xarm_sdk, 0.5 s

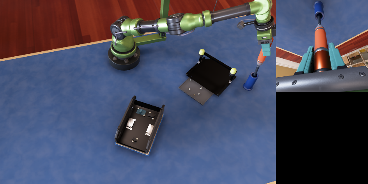R 337 544 266, 23 36 -91, -85 53 0, 34. Camera 962 -178 1086, -55 15 -82, 26 97 0
arm.set_servo_cartesian([337.4, 543.8, 265.5, -179.9, 25.1, -121.9])
arm.set_gripper_position(312)

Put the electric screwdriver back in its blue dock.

arm.set_servo_cartesian([341.6, 555.5, 213.5, -179.7, 21.3, -121.5])
arm.set_gripper_position(223)
